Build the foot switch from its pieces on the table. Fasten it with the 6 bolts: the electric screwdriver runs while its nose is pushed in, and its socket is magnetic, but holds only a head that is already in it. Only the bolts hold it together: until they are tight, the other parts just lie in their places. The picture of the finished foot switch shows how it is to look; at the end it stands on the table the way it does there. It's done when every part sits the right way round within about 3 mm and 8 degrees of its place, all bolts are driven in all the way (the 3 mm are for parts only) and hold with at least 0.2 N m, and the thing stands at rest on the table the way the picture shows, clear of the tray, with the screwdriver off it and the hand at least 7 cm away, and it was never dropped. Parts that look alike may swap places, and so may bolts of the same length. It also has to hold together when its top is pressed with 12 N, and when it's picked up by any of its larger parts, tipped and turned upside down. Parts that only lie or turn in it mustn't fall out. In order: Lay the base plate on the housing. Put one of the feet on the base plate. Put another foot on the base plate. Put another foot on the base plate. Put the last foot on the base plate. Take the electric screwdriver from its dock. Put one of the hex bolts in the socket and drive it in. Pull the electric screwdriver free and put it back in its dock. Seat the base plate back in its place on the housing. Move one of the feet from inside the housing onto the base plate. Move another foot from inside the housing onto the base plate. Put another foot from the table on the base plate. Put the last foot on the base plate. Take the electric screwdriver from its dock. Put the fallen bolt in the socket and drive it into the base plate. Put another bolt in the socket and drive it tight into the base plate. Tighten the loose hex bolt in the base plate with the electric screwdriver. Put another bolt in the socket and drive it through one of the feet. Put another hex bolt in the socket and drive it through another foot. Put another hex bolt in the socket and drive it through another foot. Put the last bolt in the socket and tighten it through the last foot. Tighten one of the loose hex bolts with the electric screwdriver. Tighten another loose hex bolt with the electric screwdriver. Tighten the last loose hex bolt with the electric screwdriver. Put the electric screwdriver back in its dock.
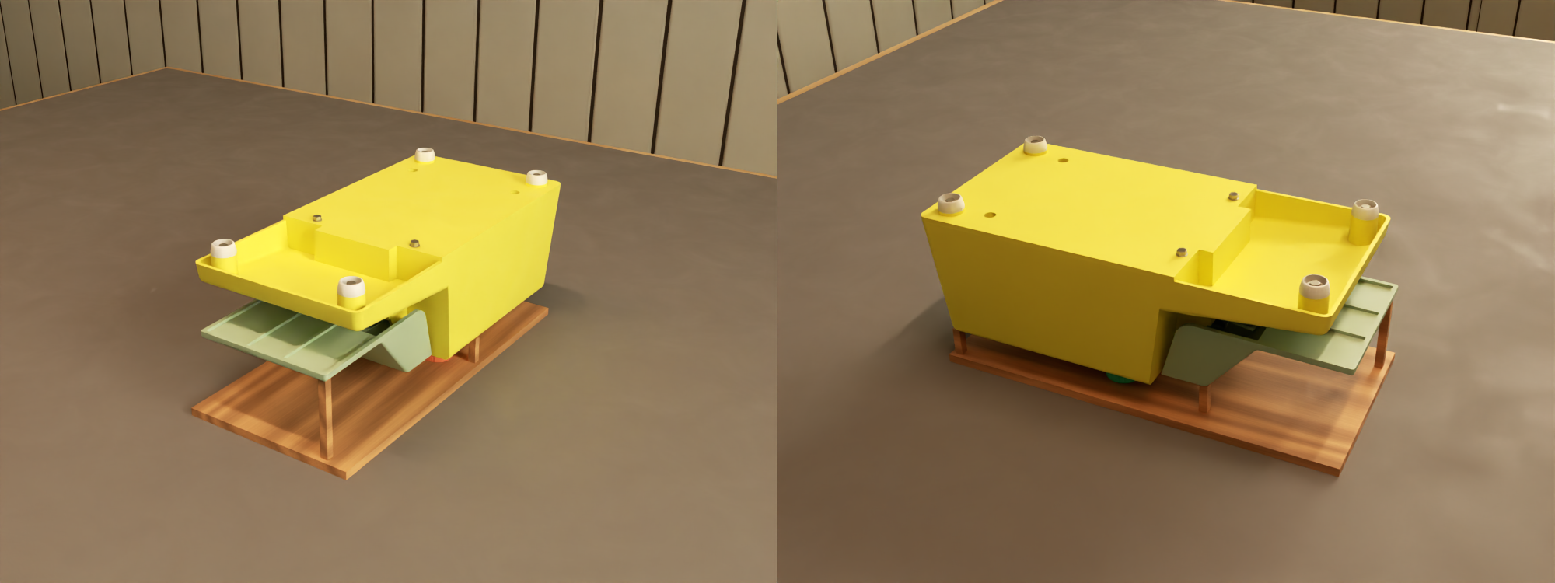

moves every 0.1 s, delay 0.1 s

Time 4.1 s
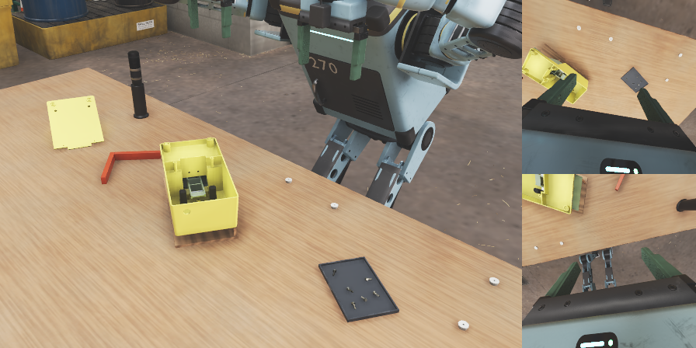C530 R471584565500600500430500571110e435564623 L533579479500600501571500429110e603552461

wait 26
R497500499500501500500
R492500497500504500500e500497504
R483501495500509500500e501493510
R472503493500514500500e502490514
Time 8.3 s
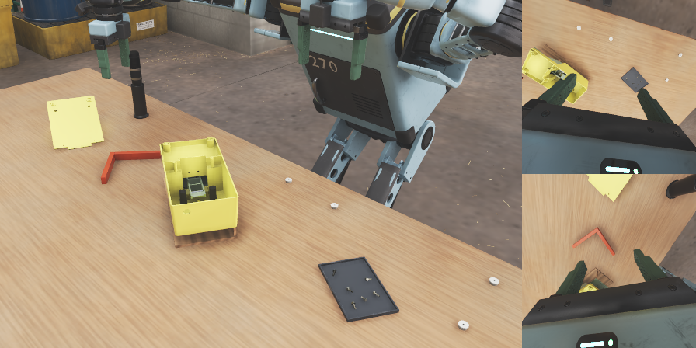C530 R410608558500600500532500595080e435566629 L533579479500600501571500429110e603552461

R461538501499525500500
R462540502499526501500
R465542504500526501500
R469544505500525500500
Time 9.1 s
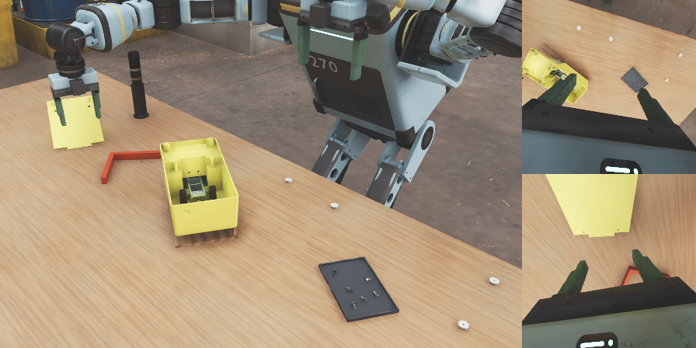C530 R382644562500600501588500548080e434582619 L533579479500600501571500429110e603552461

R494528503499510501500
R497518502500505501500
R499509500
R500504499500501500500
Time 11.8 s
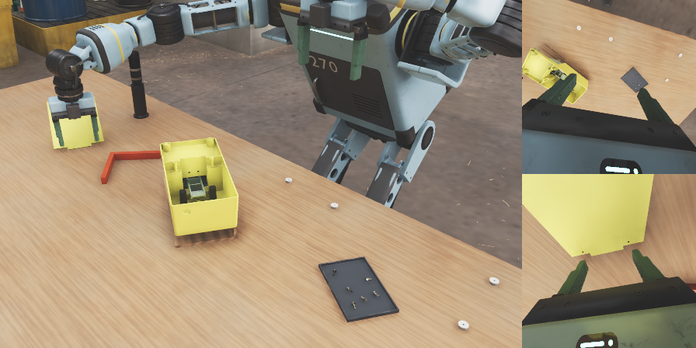C530 R378660564500600500593500536080e435591614 L533579479500600501571500429110e603552461

R499510500
R500506500
R500503500
hold
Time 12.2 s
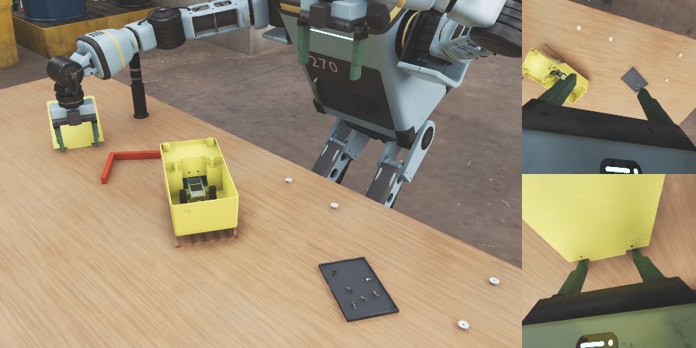C530 R377664564500600500593500536080e436593612 L533579479500600501571500429110e603552461

hold
R500500499500500500460
R500500500500500500460
R500500500500500500460
R500500500500500500460
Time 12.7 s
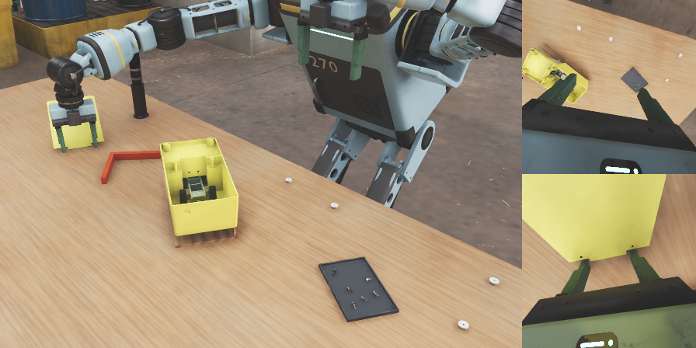C530 R377664564500600500593500536064e436593611 L533579479500600501571500429110e603552461

R500500500500500500490
R500500500500500500490
R500500500500500500490
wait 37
R500499500
R500497500
R500493500
R500486500
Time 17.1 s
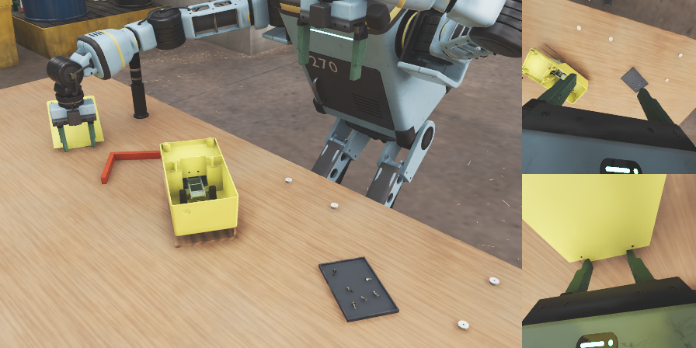C530 R377663564500600500593500536061e436593612 L533579479500600501571500429110e603552461

R500478500
R500468501
R501461501
R500456500
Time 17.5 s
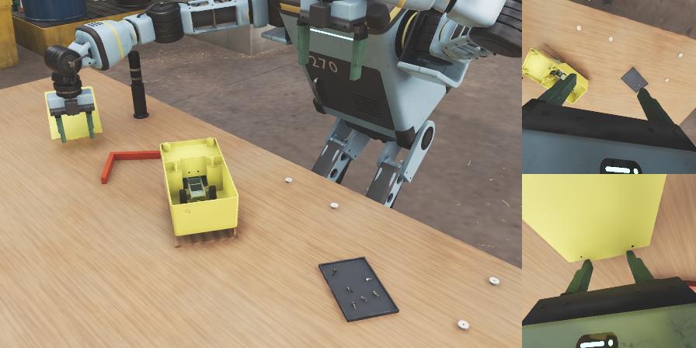C530 R377654564499600500593501536061e435589614 L533579479500600501571500429110e603552461

R500456500
R500461500
R500469500
R500478500
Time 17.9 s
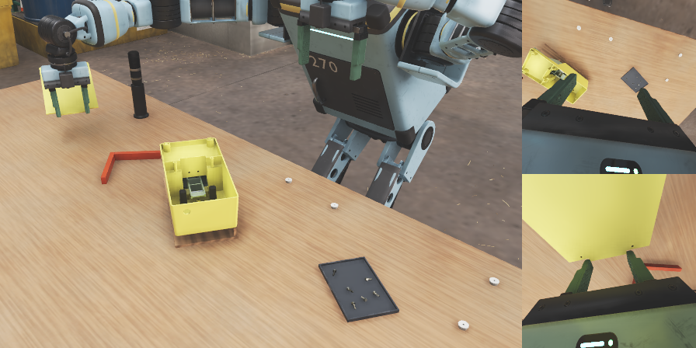C530 R377636564499600500593501536061e434580616 L533579479500600501571500429110e603552461

R500487500
hold
R500499500
hold
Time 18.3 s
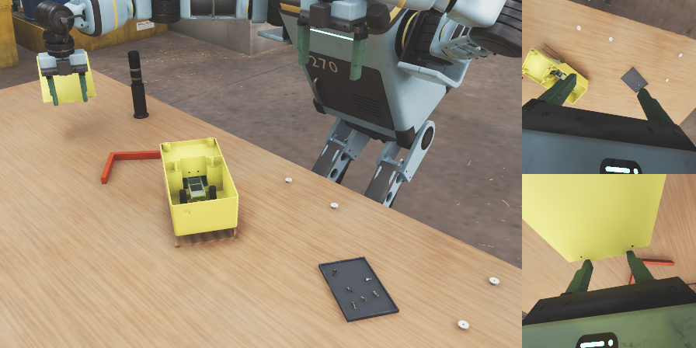C530 R377630564500600500593500536061e434577616 L533579479500600501571500429110e603552461

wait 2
B500503500
B501508500
B503515500
B504522499
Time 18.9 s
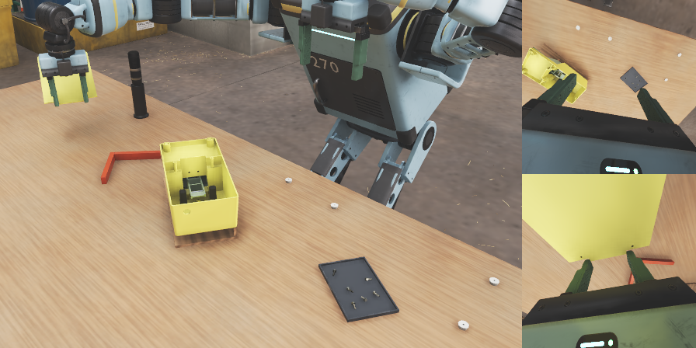C530 R378630563500600500593500536061e435577615 L534578477500600500571500429110e604552460

B505528499
B505532499
B505533500
B505532500
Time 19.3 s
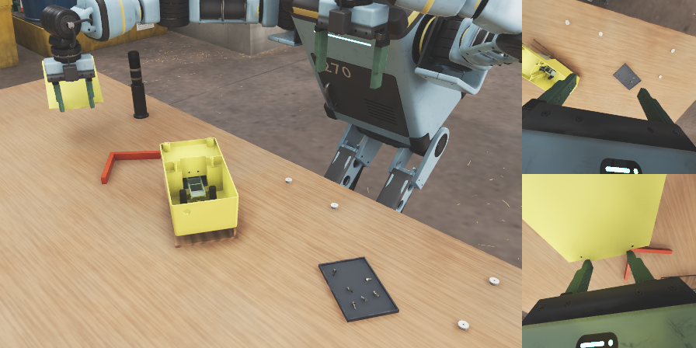C530 R386630553500600500593500536061e442577606 L541579467500600500570500429110e610552451

B505529500
B504525499
B503520499
B502513500
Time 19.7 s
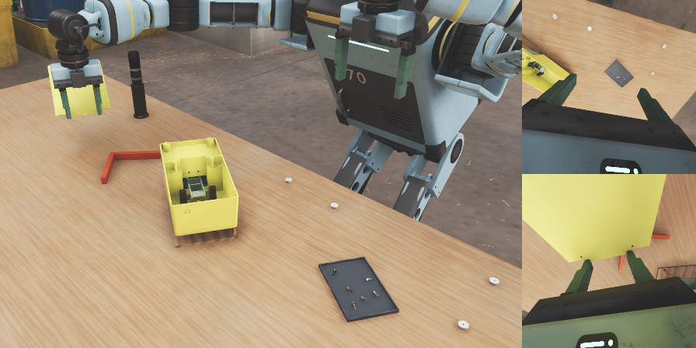C530 R393630543500600500593500536061e449577595 L548579457500600501570500429110e618552440

hold
hold
hold
hold
